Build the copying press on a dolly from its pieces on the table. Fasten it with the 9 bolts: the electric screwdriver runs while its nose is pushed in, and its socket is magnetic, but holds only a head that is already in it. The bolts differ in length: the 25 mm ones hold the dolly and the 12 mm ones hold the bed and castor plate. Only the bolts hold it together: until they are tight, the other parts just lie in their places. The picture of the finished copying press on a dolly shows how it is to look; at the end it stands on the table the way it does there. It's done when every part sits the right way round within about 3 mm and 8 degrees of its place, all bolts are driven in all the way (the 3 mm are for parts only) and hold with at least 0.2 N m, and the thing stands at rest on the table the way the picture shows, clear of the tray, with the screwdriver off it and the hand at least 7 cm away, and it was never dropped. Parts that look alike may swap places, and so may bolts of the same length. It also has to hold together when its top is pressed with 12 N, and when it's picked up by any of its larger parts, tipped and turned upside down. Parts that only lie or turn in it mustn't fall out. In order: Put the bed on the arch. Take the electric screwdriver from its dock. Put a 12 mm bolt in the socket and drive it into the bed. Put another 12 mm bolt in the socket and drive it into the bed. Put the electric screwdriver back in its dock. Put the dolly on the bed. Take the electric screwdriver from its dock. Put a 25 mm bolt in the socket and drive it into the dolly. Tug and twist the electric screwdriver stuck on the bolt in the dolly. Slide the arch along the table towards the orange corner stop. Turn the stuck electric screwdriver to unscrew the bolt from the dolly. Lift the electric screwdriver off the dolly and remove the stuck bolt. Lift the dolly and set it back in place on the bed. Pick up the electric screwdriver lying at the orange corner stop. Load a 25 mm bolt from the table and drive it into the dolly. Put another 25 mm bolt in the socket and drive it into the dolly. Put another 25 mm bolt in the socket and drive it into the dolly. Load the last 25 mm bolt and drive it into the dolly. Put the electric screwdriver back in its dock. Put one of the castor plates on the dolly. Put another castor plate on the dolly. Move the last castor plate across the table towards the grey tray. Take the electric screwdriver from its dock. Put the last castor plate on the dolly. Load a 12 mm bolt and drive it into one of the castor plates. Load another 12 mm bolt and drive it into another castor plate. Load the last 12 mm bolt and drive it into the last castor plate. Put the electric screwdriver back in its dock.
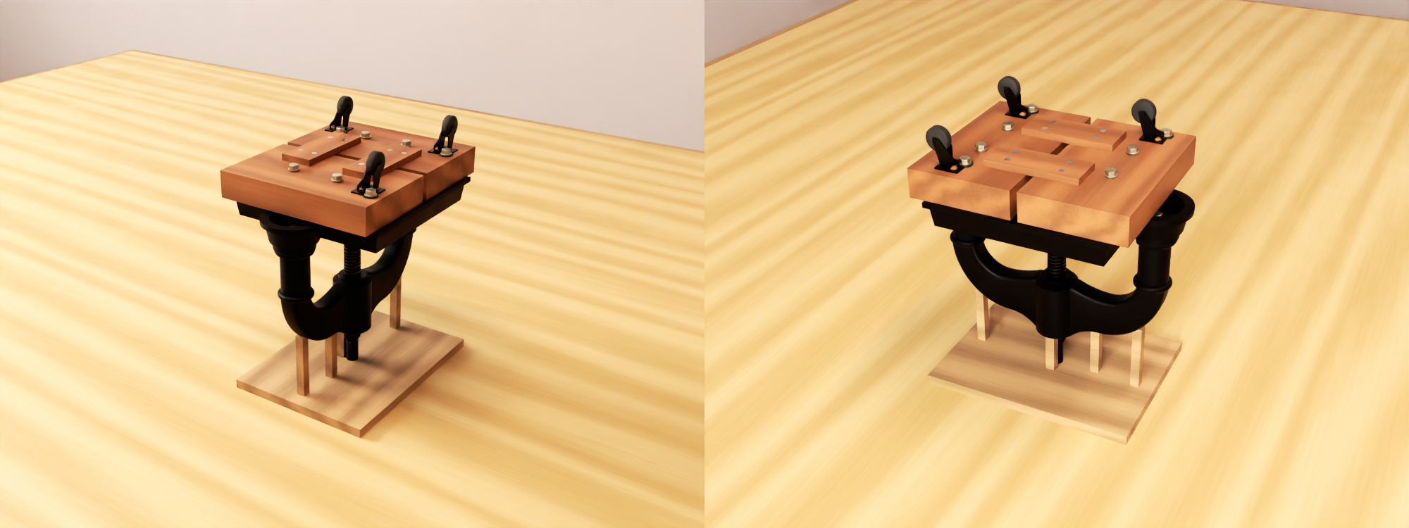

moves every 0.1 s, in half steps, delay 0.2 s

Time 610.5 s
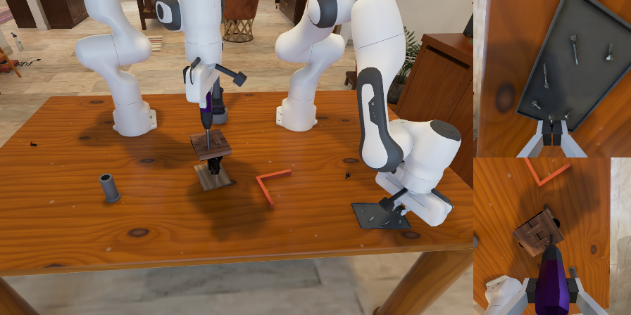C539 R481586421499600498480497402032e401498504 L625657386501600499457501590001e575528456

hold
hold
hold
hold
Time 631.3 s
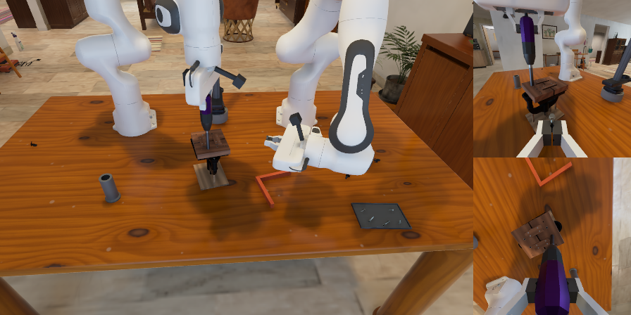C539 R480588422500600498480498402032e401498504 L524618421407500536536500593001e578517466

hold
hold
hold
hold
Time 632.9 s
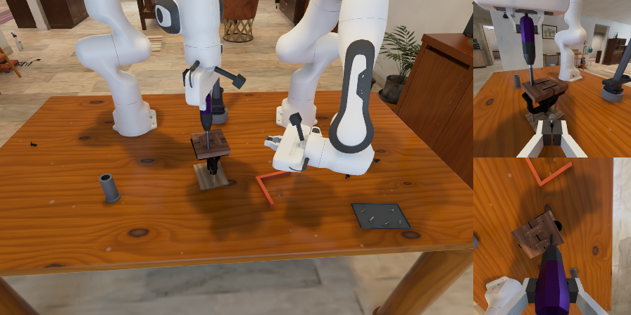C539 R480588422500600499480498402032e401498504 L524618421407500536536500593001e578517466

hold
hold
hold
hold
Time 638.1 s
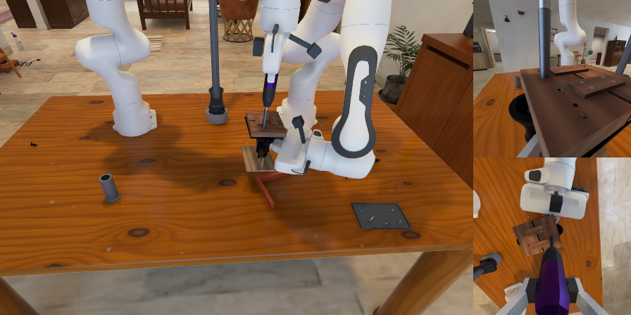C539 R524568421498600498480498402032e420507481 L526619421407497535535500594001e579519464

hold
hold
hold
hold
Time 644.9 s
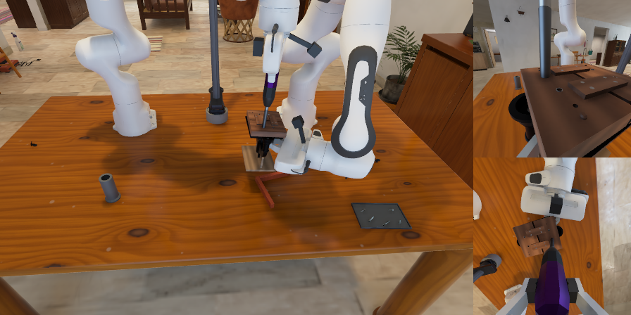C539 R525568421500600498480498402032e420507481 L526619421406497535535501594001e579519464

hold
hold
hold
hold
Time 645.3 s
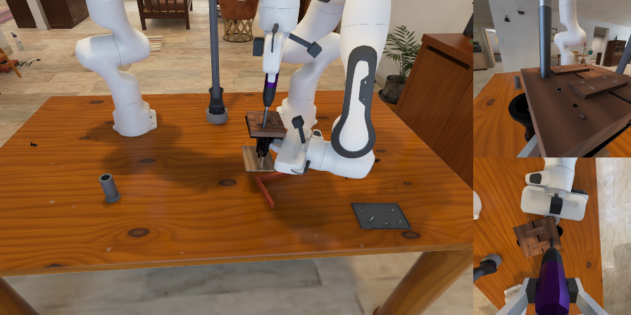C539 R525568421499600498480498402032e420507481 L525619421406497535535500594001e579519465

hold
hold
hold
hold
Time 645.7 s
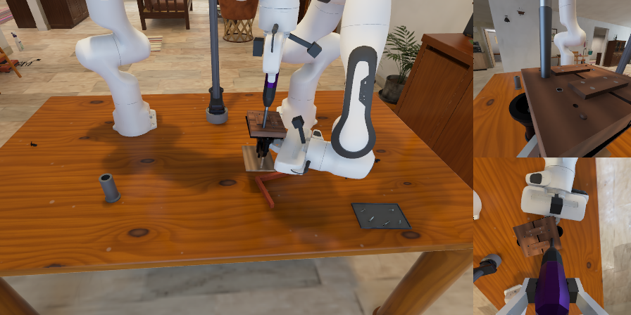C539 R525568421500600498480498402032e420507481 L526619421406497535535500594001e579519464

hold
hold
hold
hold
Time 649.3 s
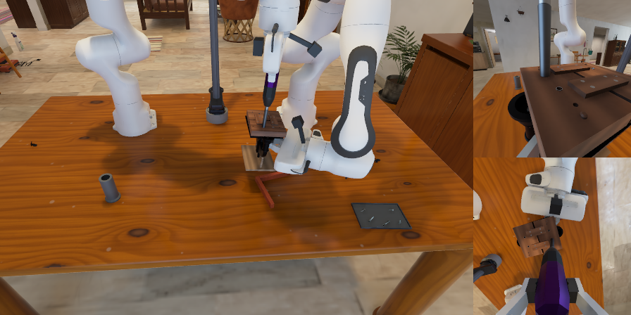C539 R525568421500600498480498402032e420507481 L525619421407497535535501594001e579519464

hold
hold
hold
hold
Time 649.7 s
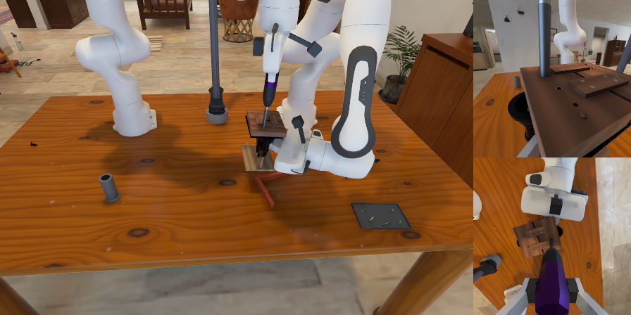C539 R525568421500600498480498402032e420507481 L526619421407497535535501594001e579519464

hold
hold
hold
hold
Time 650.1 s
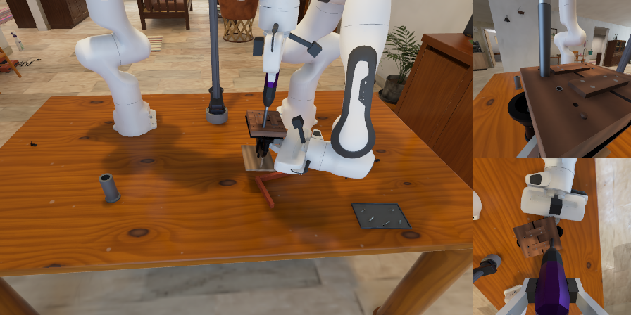C539 R525568421500600497480498402032e420507481 L525619421406497535535501594001e579519464

hold
hold
hold
hold
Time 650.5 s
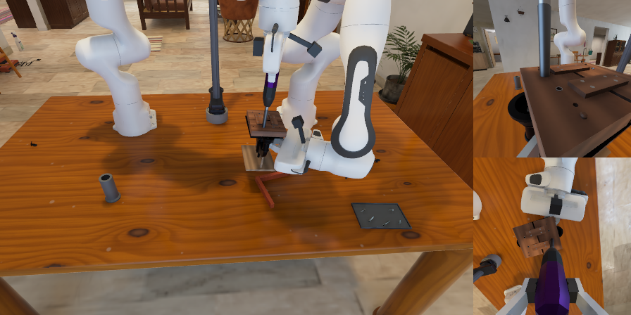C539 R525568421500600497480498402032e420507481 L525619421406497535535500594001e579519464

hold
hold
hold
hold
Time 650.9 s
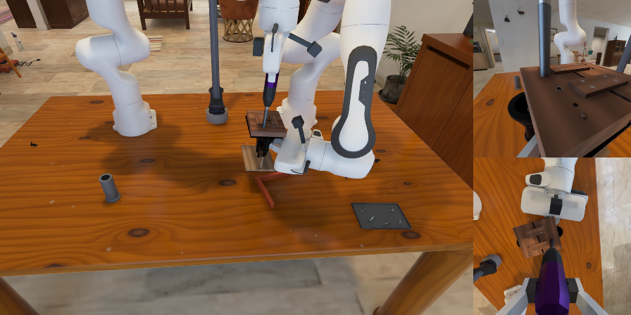C539 R525568421500600497480497402032e420507481 L526619421406497535535501594001e579519464

hold
hold
hold
hold
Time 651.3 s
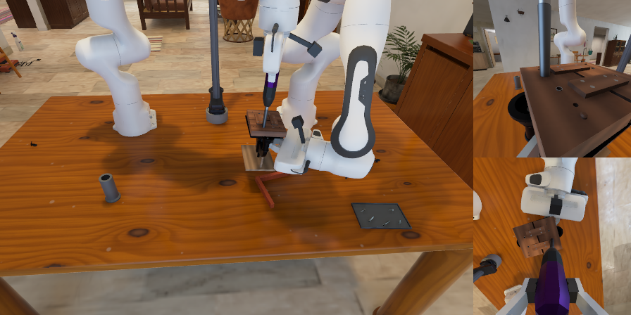C539 R525568421500600498480498402032e420507481 L525619421406497535535501594001e579519464

hold
hold
hold
hold
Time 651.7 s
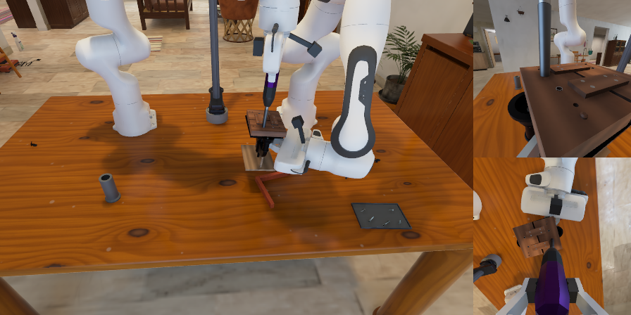C539 R525568421500600497480497402032e420507481 L525619421406497535535501594001e579519464

hold
hold
hold
R499512501
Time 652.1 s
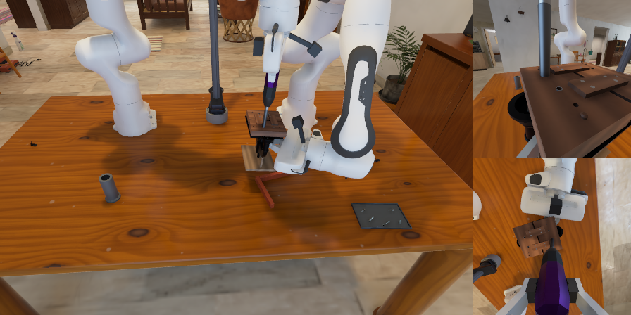C539 R525568421500600497480497402032e420507481 L525619421406497535535501594001e579519464

R496514501 L489488500
R490518501504498499500 L484490499499502493500
R484520502504500499500 L479494499
R479524502506500497500 L475498500499500490500
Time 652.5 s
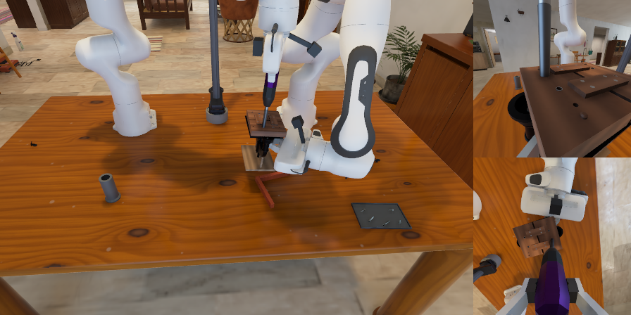C539 R524568421501600497480498402032e419506482 L525619421406498535535500594001e578519464

R475526500506500497500 L470500499500500489500
R469528500506500497500 L466500497500500489500
R466530500506500497500 L465500499499500490500
R465528502504500496500 L465500499499500490500
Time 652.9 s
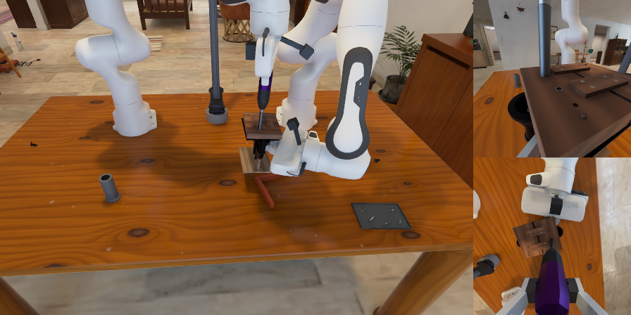C539 R519570421503600498480498402032e415504485 L522622421407500535535499593001e577520463

R466528503506500497500 L465500499499502487500
R467528502506500497500 L465500499499502487500
R467526502506500497500 L466500500499502490500
R469528500 L465500502499500490500
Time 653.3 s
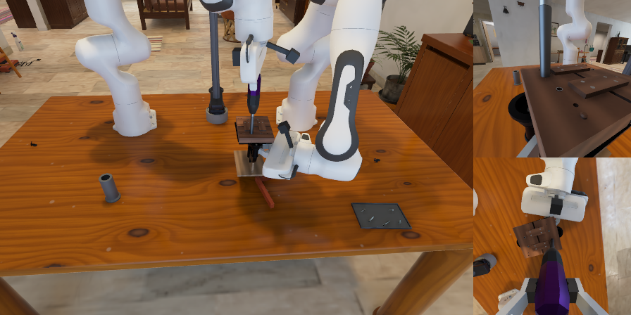C539 R512574420507600498480499402032e411501491 L516625421407503535535497594001e574521462

R470526502506500500500 L462500502e473490510
R472526503 L463500500
R475524503 L465500499499502493500
R476524502 L466500497
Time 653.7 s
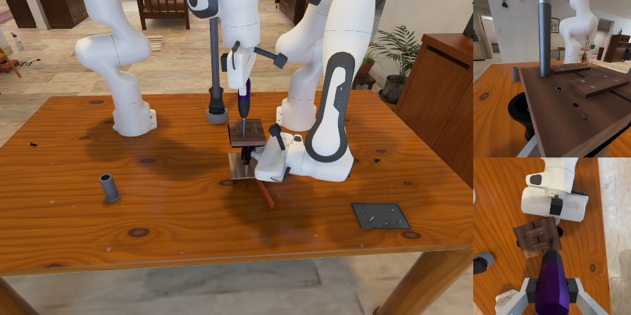C539 R506576420509600498480500402032e409500493 L511627421406505535535496594001e572521462

R476524502 L466498497
R475526503 L467498499
R475524503 L467498499
R476524504 L466498500
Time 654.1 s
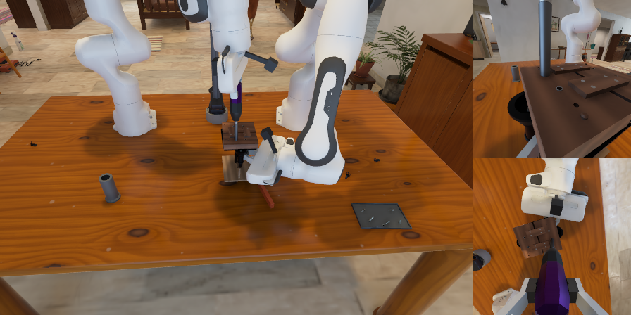C539 R501579420509600498481500402032e407500496 L506630420407506535535496594001e570523460

R477526503 L467498499
R477524503 L469498500
R476524504 L469498500
R477524506 L469498500
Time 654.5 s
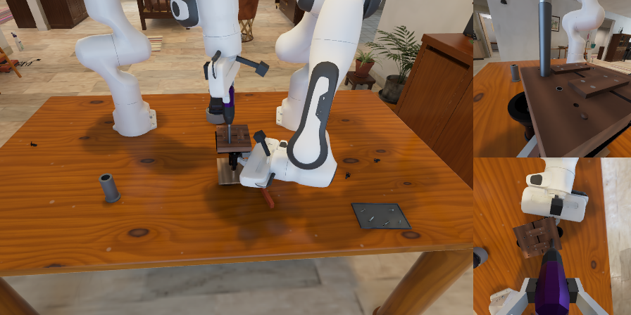C539 R495582420510600498481500402032e405499499 L501633420407506535535496594001e568526457

R479524504 L470500502
R480522503 L473498502
R482522502 L475496500
R484518502 L477494500
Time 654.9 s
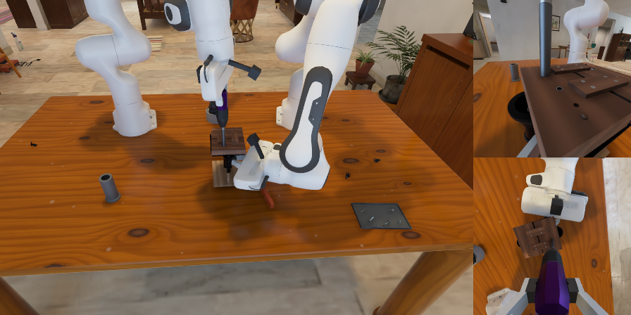C539 R491584420510599498481500402032e404499501 L497636420407506535535496594001e566528456

R486518503 L480494500
R490518504 L483494500
R494518503 L484492499
R497516503 L487490499
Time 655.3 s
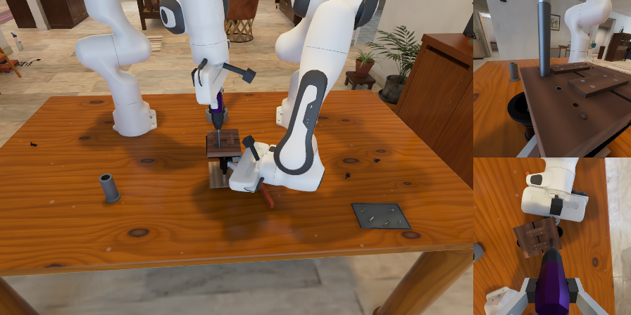C539 R488586420510599498481500402032e403498502 L494637420407506535535496594001e565529455

R497514503 L487490499
R497514503 L490490499
R499514504 L490490499
R499514504
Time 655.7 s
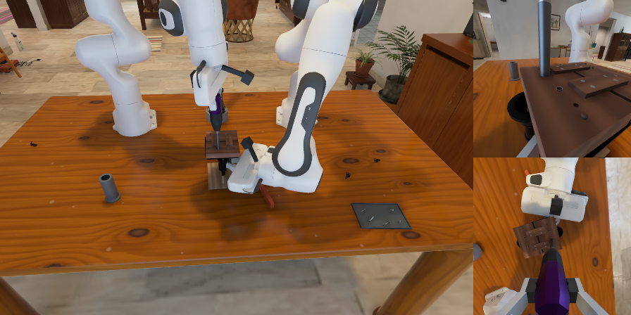C539 R488587420510600498481500402032e403498502 L493638420407506535535496594001e565530454

hold
R499512504
L492488500
R499510504 L492490500
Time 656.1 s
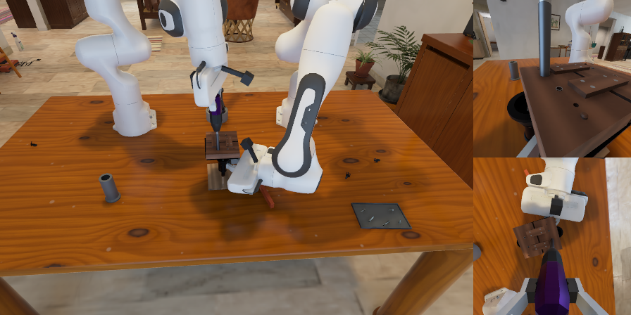C539 R488587420510600498481500402032e403498502 L493639420407506535535496594001e565530454

L492490500500500497500
R497508503504502501500 L494492500
R497506503 L496494499
L496494499499500499500
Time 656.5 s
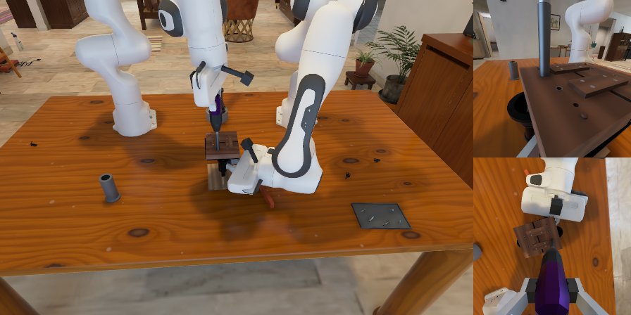C539 R488588420510600498481500402032e403498502 L493639420407506535535496594001e565531454

R497506503503500503500 L497496500
L497498500
L497500500
L499502501
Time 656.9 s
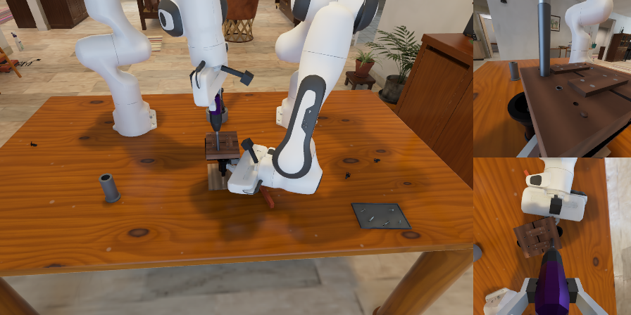C539 R487587420510599498480500402032e403498502 L493639420407505535535497594001e565531454

R499504501 L501502501500500500500
L506502503
L511502503
L517500503
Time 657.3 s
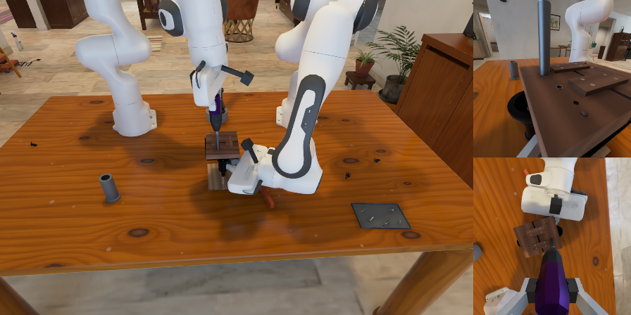C539 R487587420509600498480500402032e403498502 L493640420407506535535497594001e565531454

L520500503
L521502504
L520502506
L523500503
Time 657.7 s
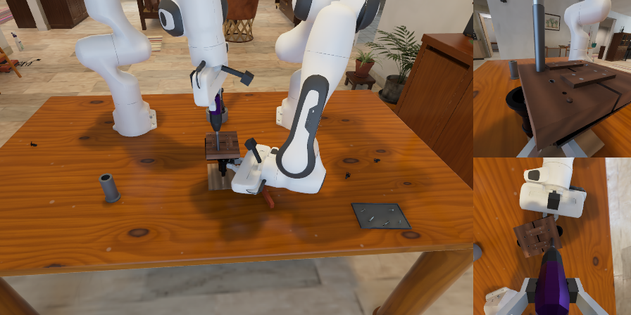C539 R487587420509600498480500402032e403498502 L496640421406506535535497594001e566530454

L527496498
L533496496
L535496496
L530496496
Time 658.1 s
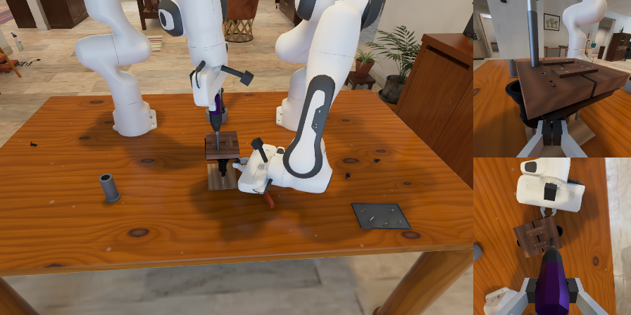C539 R487587420509600498480500402032e403498502 L502639421407506535535497594001e569530454

L520496497
L508498497
hold
hold
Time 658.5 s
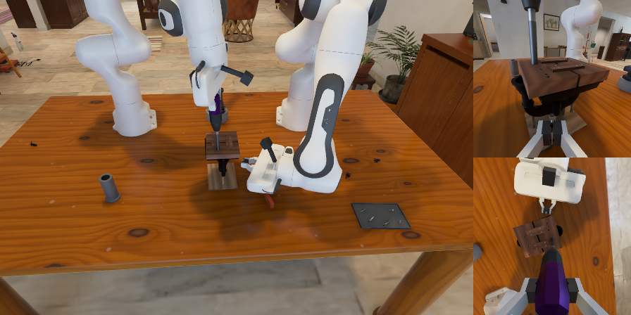C539 R487587420510600498480500402032e403498502 L508639421407506535535497594001e571529455

R499504501
L500500500
hold
hold
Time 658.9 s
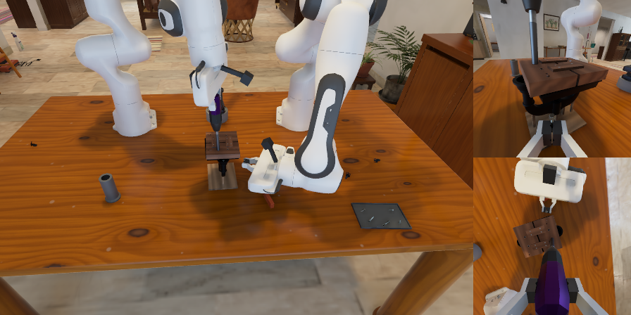C539 R487587420510600498480500402032e403498502 L508639420407506535535497594001e571529455

hold
hold
hold
hold
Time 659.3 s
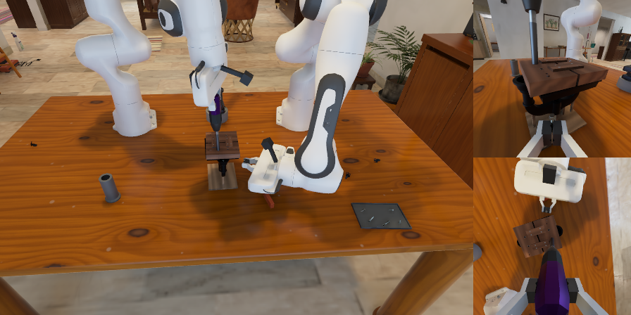C539 R487587420509600498480500402032e403498502 L508639420407506535535497594001e571529455

hold
hold
hold
hold
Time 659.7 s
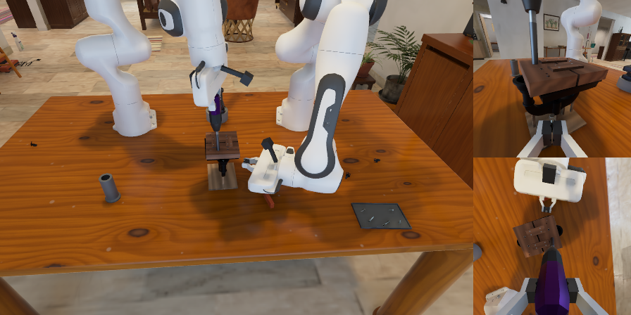C539 R487587420509600498480500402032e403498502 L508639420407506535535497594001e571529455

hold
hold
hold
hold
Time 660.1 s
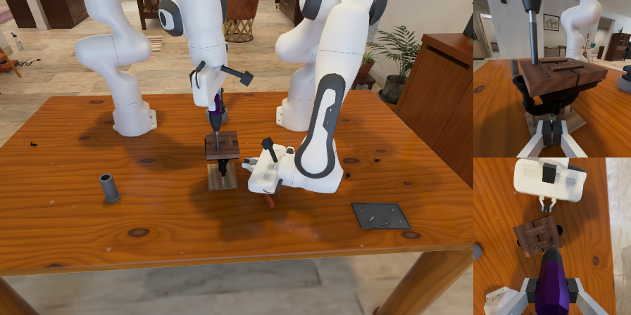C539 R487587420509600498480500402032e403498502 L508639420407506535535497594001e571529455

hold
hold
hold
hold
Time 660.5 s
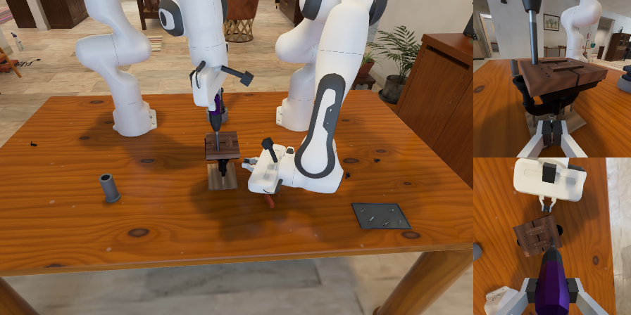C539 R487587420509600498480500402032e403498502 L508639420407506535535497594001e571529455

hold
hold
hold
hold
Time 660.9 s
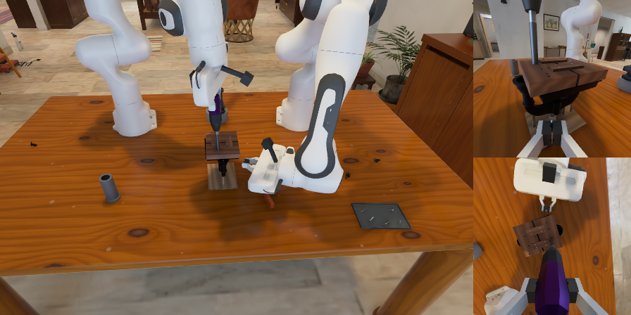C539 R487587420508600498480500402032e403498501 L508639420407506535535497594001e571529455

hold
hold
hold
hold
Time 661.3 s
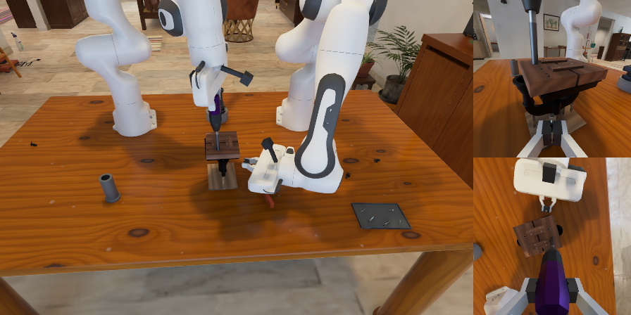C539 R487587420509600498480500402032e403498502 L508639420407506535535497594001e571529455

hold
hold
hold
hold
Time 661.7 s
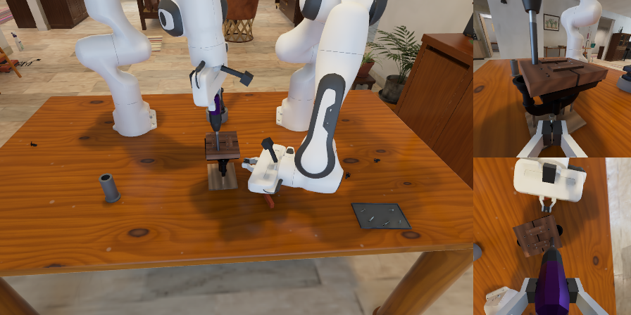C539 R487587420509600498480500402032e403498502 L508639420407506535535497594001e571529455

hold
hold
hold
hold
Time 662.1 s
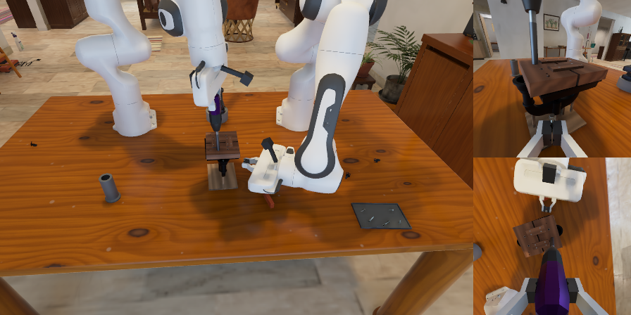C539 R487587420509600498480500402032e403498502 L508639420407506535535497594001e571529455

hold
hold
hold
hold
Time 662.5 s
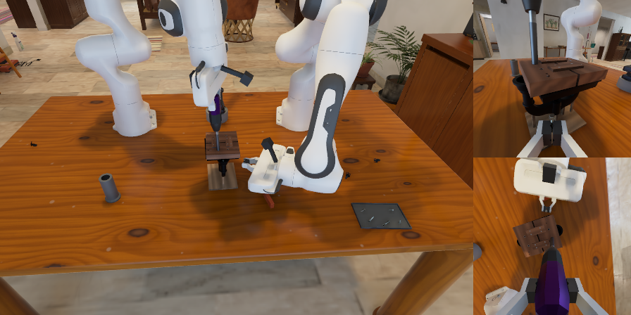C539 R487587420509600498480500402032e403498502 L508639420407506535535497594001e571529455

hold
hold
hold
hold
